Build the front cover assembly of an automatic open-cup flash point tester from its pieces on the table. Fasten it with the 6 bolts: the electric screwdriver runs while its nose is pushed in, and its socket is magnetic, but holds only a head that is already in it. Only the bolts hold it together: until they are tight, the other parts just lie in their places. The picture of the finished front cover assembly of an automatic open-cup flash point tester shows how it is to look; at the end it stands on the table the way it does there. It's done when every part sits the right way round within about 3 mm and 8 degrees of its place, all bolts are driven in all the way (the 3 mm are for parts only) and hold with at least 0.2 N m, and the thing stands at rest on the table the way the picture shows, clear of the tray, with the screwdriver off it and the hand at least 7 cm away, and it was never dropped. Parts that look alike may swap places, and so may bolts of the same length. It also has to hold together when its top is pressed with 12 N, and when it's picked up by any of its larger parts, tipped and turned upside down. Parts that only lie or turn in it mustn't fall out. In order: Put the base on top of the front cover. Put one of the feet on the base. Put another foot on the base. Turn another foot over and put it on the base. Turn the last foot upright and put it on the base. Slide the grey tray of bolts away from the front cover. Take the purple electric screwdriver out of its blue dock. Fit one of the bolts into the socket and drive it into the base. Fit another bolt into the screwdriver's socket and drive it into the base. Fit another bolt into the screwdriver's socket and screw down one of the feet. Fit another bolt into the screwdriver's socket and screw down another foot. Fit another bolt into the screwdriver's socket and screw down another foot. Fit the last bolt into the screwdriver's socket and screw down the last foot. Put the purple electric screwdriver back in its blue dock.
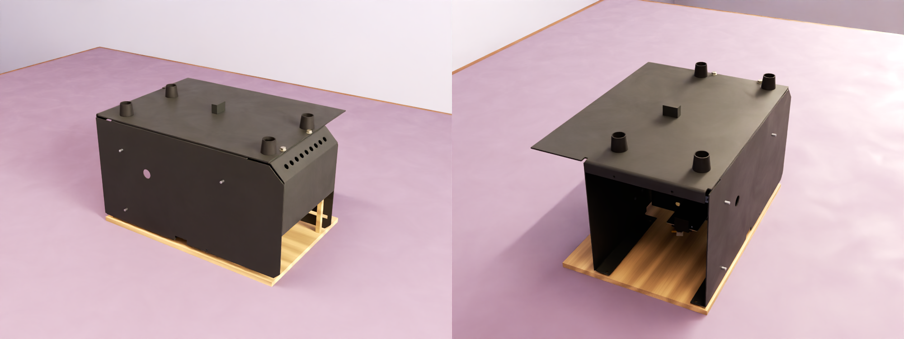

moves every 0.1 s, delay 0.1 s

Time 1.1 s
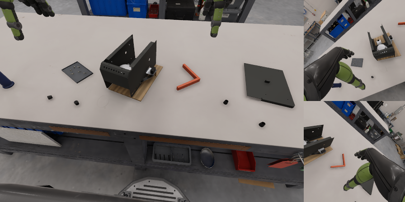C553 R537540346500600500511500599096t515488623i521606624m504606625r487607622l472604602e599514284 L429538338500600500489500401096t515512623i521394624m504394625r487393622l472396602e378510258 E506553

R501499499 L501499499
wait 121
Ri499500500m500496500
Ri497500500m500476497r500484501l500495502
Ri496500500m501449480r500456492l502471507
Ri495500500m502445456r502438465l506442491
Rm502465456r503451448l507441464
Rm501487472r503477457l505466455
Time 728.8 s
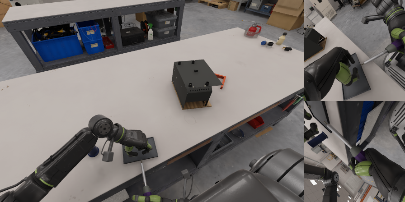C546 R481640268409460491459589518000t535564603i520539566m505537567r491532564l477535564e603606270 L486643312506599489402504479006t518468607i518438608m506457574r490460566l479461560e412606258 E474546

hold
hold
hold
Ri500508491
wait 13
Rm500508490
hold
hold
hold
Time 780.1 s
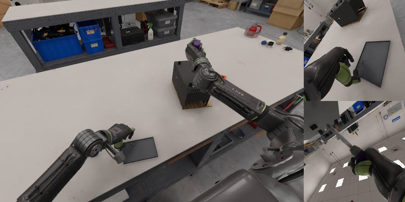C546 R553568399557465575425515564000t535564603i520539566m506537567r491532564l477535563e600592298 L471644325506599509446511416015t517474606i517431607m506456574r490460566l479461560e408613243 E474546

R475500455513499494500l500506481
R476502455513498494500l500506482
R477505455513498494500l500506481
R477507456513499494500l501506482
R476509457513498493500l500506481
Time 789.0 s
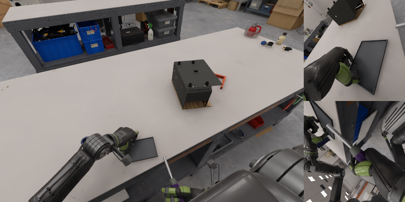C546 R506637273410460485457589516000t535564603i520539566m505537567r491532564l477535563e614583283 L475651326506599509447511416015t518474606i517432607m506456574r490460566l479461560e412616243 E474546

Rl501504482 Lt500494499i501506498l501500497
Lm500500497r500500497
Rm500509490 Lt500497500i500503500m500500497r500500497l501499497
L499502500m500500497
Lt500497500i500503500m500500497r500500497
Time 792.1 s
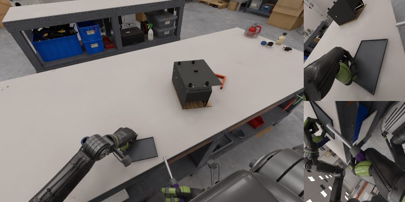C546 R506637273410460485458589516000t535564603i520539566m506537567r491532564l477535563e614583283 L475652327506599510448512416000t518460604i519445606m506455563r490457556l478458551e412616243 E474546

Rl501506482 L498503498
Rl500506481 L499498498t500497499i500503499
Rl501506482 L499493498
Rm499509490l500506481 L499488499
Rl501506482 L499487500t501497499
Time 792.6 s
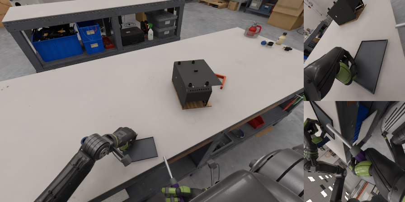C546 R506637273410460485458589516000t535564603i520539566m505537567r491532564l477535563e614583283 L474649326506599509448511416000t517460605i519445607m506455563r490457556l478458551e415618241 E474546

Rl500506481 L499492500
Ri501508491l501506482
Rl500506481 L499499499m500500501
Rl501506482 Ll500500501
Rr499510488l500506481
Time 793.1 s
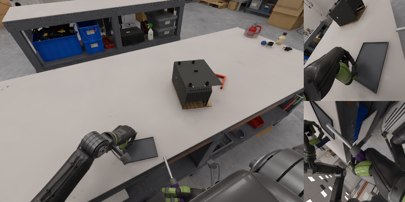C546 R506637273410460485458589516000t535564603i520539566m505537567r491532564l477535563e614583283 L474647326506599509447511416000t518460605i519445607m506455563r490457556l478458551e415618242 E474546

Rl501506482
Rl500506481 Lr500500501
Rl501506482
Rl500506481
Rl501506482
Rl500506481
Rm500509490l500506482
Rl500506481
Rl501506482
Rl500506481
Rl501506482
Rl500506481
Rl501506482
Rl500505481
Rl501506482
Rl500505481
Rl501506482
Rl500505481
Rl501506482 Li500503499
Rl500505481
Rl501506482
Rl500505481
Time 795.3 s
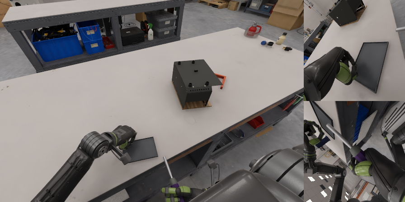C546 R506637273410460485458589516000t535564603i520539566m505537567r491532564l477535563e614583283 L474647326506599509447511416000t518460605i519445607m506455564r490457557l478458552e415618242 E474546

Rl501506482
Rl501505481
Rl501506482
Ri501508491r498510488l500505481
Rl501506482
Rl500505481
Rl501506482
Rl500505481
Rl501506482
Rl500505481
Rl501506482
Rl501505481
Rl501506482
Rl500505481
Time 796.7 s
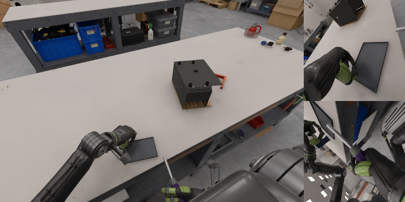C546 R506637273410460485458589516000t535564603i520539566m506537567r491532564l477535563e614583283 L474647326506599509447511416000t518459605i519446607m506455564r490457557l478458552e415618242 E474546

Rl501506482
Rl500505481
Rl501506482
Rl500505481
Rm500509491l501506482
Rr499511488l501505481
Rl501506482
Rl500505481
Rl501506482
Rl500505481
R493499498l501506482 L499499502500503500500
R484500495500501499500l500505481 L498498506499508500500
R476501493500502499500l501506482 L498498509497512500500
R471503491500502499500m499509490l500505481e490525488 L498498511497516500500
R469503490500502499500l501506482 L499498509497518499500
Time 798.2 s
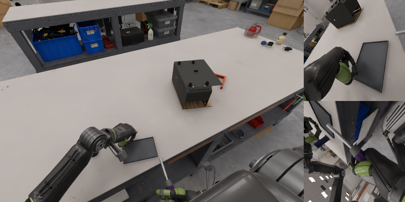C546 R499637271409460487458589516000t535564603i520539566m506537567r491532564l477535563e611591279 L474647329506600505436508423000t518459605i519446607m506455564r490457557l478458552e412613249 E474546

R469502490500502499500l500505481 L501497504497518499500
R471501491500502499500l501506482 L505497496497518499500
R474502492500502499500l500505481 L509498488497518500500
R481504496l501506482 L514498480497518500500
R489506502l500505481 L518497472497518500500
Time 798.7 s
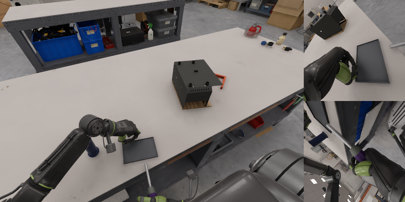C546 R484639267409460491459589517000t535564603i520539566m505537567r491532564l477535563e605603269 L476646328508600498416505447000t518459605i519446607m506455564r490457557l478458552e413608255 E474546

R496505504l501506482 L520498467496518499500
R499502501l500505481 L521500465496518499500
Rl501506482 L516502472497514500500
Rl500505481 L509507483498507500500
Rl501506482 L504507492499503500500
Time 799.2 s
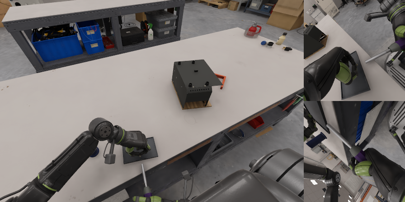C546 R482641267409460491459590517000t535564603i520539566m505537567r491532564l477535563e603606269 L486646312506599490403503476000t518459605i519446607m506455564r490457557l478458552e414609255 E474546

Rl500505481
Rl501506482
Rl500505481
Rl501506482
Rl500505481
Rl501506482
Ri500508491l500505481
Rl501506482
Rl501505481
Rl501506482 L499501499
Rl500505481 L499504500500500499500
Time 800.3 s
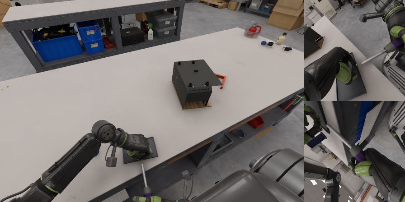C546 R482641267409460491459590517000t535564603i520539566m505537567r491532564l477535563e603606269 L488648310506599489402503479000t518459605i519446607m506455564r490457557l478458552e415610255 E474546

Rr498510488l501506482 L499506500
Rl501504482 L499505500
L499503500
Ri501508491l500506482
Rl500506481
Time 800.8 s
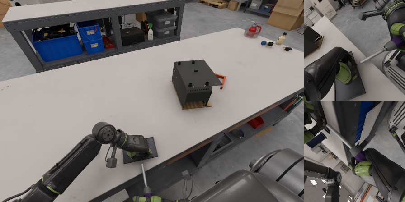C546 R482641268409460491459590517000t535564603i520539566m505537567r491532564l477535563e603606269 L488651310507599489402504479000t518459605i519446607m506455564r490457557l478458552e415610254 E474546

Rl501506482
Rl500506481
Rl501506482 L499501499
Rl500506481 Lt501495497i501504498
Rl501506482 L499502499r500500499
Rm500509490l500506481 L499503499m500500499l500500499
Rl501506482 L499503499
Rl500506481
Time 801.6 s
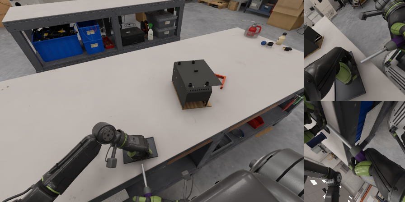C546 R482641268409460491459590517000t535564603i520539566m505537567r491532564l477535563e603606269 L488651310507599489402504478000t518460605i519446607m506455563r490458557l478458551e416611254 E474546

Rr499511489l501506482 Lr499499499
Rl500506481
Rl501506482
Rl500506481
Rl500506482
Rl500506481
Rl501506482
Rl500505481
Rl501506482
Rl500505481
Rr498510488l501506482
Rl500505481
Rl501506482
R500499503l500505481
R500500506l501506482
R500500507l500505481
R499500505l501506482 Li500504499
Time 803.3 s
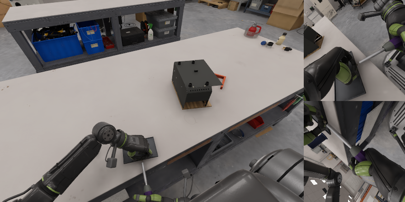C546 R482642270409460491459590517000t535564603i520539566m506537567r491532564l477535563e603605271 L488651310507599489402504478000t518460605i519446607m506455563r489457556l478458551e416611254 E474546

R498499504l501505481
R498499502l501506482
R498499501l500505481
R499500501l501506482
R499500502l501505481
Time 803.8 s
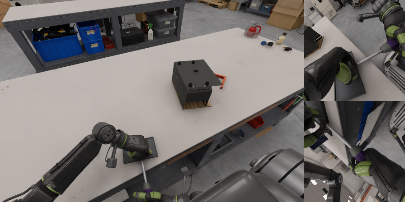C546 R481642271409460491459589517000t535564603i520539566m506537567r491532564l477535563e602606272 L488651310507599489402504479000t518460605i519446607m506455563r489457556l478458551e416611254 E474546

R498499503l501506482
R498499504l501505481
R498499505r499511488l501504482
R497500506 Lt501494497
R496500508
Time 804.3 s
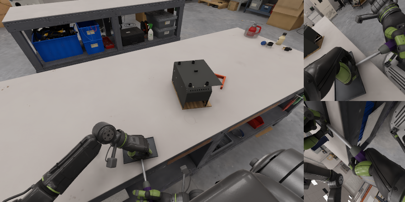C546 R481642273409460491459590517000t535564603i520539566m506537567r491532564l477535563e602606273 L488651311507599489402504478000t517460605i519446607m506455563r489457556l478458551e416611254 E474546

R497499507 Lt501496498i500502500m500500501r500500501
R498499505m499509491 Lm500500502r500501502l501501501
L499503499500500500500m500500503l501501502
Lr500501502
hold
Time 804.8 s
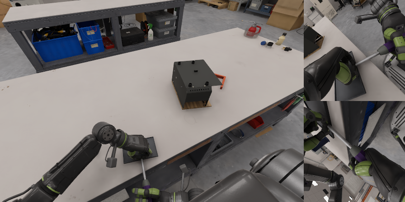C546 R480642274409460492459590518000t535564603i520539566m505537567r491532564l477535563e601606273 L488651311507599489402505478000t517460605i519446607m506455565r490458558l478459552e416611255 E474546

Lm500500501l501500501
R499499502 Lr500500501
R500499499 Lt502496498
R501499498m500509490
R501499498
R501499498
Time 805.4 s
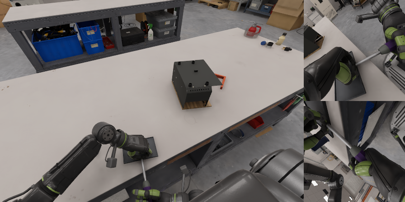C546 R481642273409460492459590518000t535564603i520539566m505537567r491532564l477535563e602606272 L488651311507599489402505478000t517460605i519446607m506456566r490458559l479459554e416611254 E474546

R501499498
R500499498 Lt501495498r500500499
Li500503499m500500499l500500499
Lt501494497m500500498r500499498
Lr500499498l500499498
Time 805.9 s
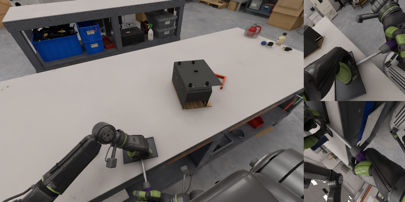C546 R481642272409460491459590517000t535564603i520539566m505537567r491532564l477535563e602605273 L488651311507599489402505478000t518459605i519446607m506456566r490458559l479459553e416611254 E474546

Lm500500498r500499498
hold
R500499499 Lr500500499l500500499
R500498498 Lr500500499
R500498498
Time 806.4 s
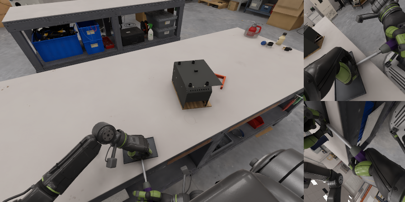C546 R482642271409460491459590517000t535564603i520539566m505537567r491532564l477535563e602605273 L488651311507599489402505478000t518459605i519446607m506456563r490457556l478458551e416611254 E474546

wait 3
Lm500499499
hold
Lt501496498i500502500
Li500501501m500500501
Lt501497499m500501502r500500501l501500501
Ll501501502
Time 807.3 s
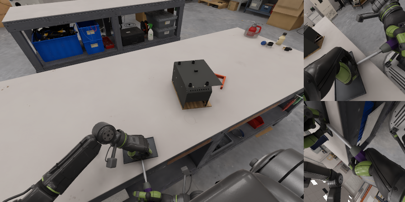C546 R482641271409460491459590517000t535564603i520539566m505537567r491532564l477535563e602605273 L488651311507599489402505478000t518459605i519446607m506455563r490457556l478458551e416611254 E474546

Lt501498499m500501503r500501502
Li500500501r500501502l500501502
Lm500500503r500501502
Rr498510488 Ll500500502
R500499498 Lm500500502r500500502
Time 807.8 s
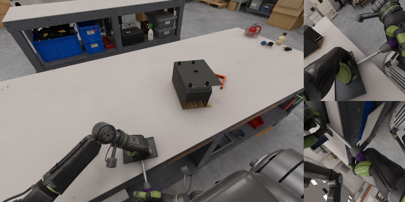C546 R482641271409460491459590517000t535564603i520539566m505537567r491532564l477535563e602605273 L488651311507599489402505478000t518460605i519446607m506456567r490458559l478460554e416611254 E474546

R501499494
R501499492
R501499491 Lm500500501
R501499493
Ll501501501
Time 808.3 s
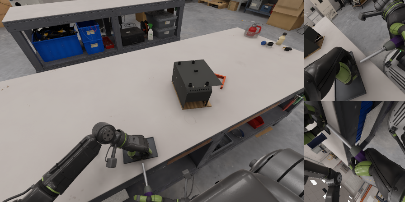C546 R483641268409460491459590517000t535564603i520539566m505537567r491532564l477535563e603605270 L488651311507599489403505478000t518460605i519446607m507456568r490458561l478459555e416611254 E474546

hold
hold
hold
Lr500501500
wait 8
Rr499511488 L499502498t501496498i500502500m500500499r500499499l500499499
Ri501508492 L499500498m500500498r500499498l500499498
L499499498m500500497
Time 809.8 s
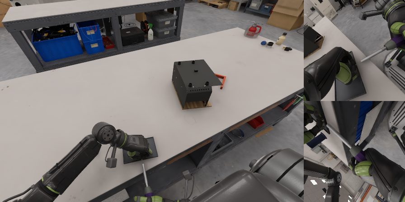C546 R483641268409460491459590517000t535564603i520539566m505537567r491532564l477535563e603605270 L488651311507599489402505478000t518459605i519446607m507456568r490458560l479460555e416611254 E474546

L499498498r500499498l500499498
Lm500500498
L500499498t500498500i501503498r500499498
L500500498l500500499
Ri501508491 L499501499
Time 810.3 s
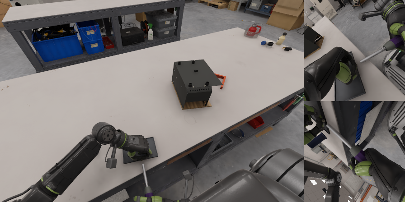C546 R483641268409460491459590517000t535564603i520539566m505537567r491532564l477535563e603605270 L488650310507599489402504478000t518457605i519447607m507456565r490457558l478459553e415611254 E474546

L499502500
L499503500
hold
Li500503499
L499499500
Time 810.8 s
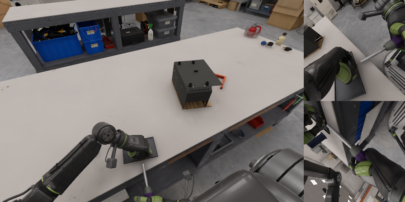C546 R483641268409460491459590517000t535564603i520539566m505537567r491532564l477535563e603605270 L488650310507599489402504478000t518457604i519446607m507456565r490457557l478459552e415611254 E474546

hold
hold
hold
hold
hold
hold
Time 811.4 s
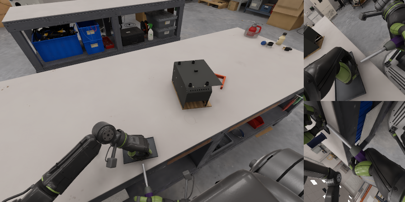C546 R483641268409460491459590517000t535564603i520539566m505537567r491532564l477535563e603605270 L488650310507599489402504478000t518458605i519447607m507456565r490457557l478459552e415610254 E474546

L500500498
L499500497
hold
Ri500508491 L499501499
L499502499
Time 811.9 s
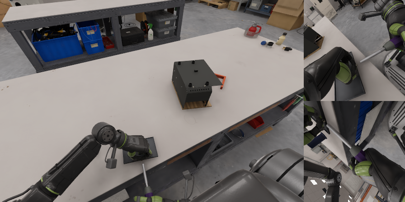C546 R483641268409460491459590517000t535564603i520539566m505537567r491532564l477535563e603605270 L488650310507599489402504478000t518457605i519447607m507456565r490457557l478459552e415611254 E474546

L499503499
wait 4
Rr498510488
hold
L499503499t500497499i501504498m500499499
L499504499i501505498r499500499
Rl502505482 Lm500499498l500499499
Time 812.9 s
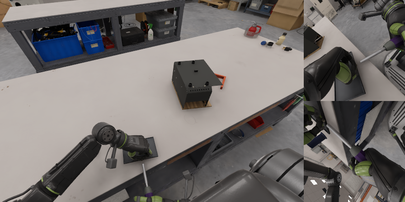C546 R483641268409460491459590517000t535564603i520539566m505537567r491532564l477535563e603605270 L488650310507599489402504478000t518457604i519447607m507456564r490457557l478459552e415611254 E474546

hold
hold
hold
Ri501507491l501504482
hold
hold
hold
hold
hold
hold
Rl501504482
hold
hold
hold
Rr499511488
hold
hold
hold
hold
hold
hold
hold
hold
hold
hold
hold
hold
hold
hold
hold
hold
hold
hold
hold
Ri500508491
hold
hold
hold
hold
hold
Ri501508491
hold
hold
hold
hold
hold
Rr498510488
hold
hold
hold
hold
hold
hold
hold
hold
hold
hold
hold
hold
hold
hold
hold
hold
hold
hold
Rr499511488
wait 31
Rr498510488
hold
hold
hold
hold
hold
hold
hold
hold
hold
hold
hold
hold
hold
hold
hold
hold
hold
hold
Rr499511488
hold
hold
hold
hold
hold
Ri501508491
hold
hold
hold
hold
hold
hold
hold
R499499501
R498500504
R497500506
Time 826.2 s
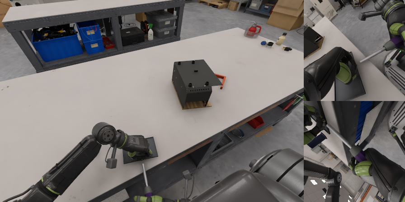C546 R482642269409460491459590517000t535564603i520539566m505537567r491532564l477535563e603605271 L488650310507599489402505478000t518458604i519447607m507455563r490457556l478458551e415611254 E474546

R497500506
R498499505
R498499503
R498499502
hold
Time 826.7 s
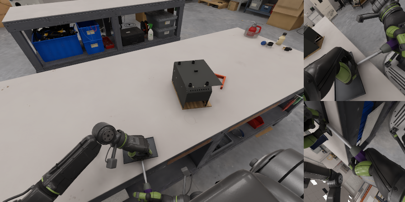C546 R482642271409460491459590517000t535564603i520539566m505537567r491532564l477535563e602605272 L488650310507599489402505478000t518458604i519447607m507455563r490457556l478458551e415611254 E474546

R499499501
R499499502
R499499504
R498499505
R497499506 Li500504499
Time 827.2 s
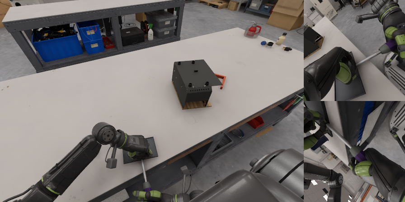C546 R481642272409460491459590517000t535564603i520539566m505537567r491532564l477535563e602605273 L488650310507599490402505478000t518457604i519447607m507455563r490457556l478458551e415611254 E474546

R496499508 Lt500499500i500503499m500500501r500500501l501501501
R496499508 Lm500501503
Lt501498500
R498499504 Lt501497500i501504498m500500501
Lt501497499i501505497
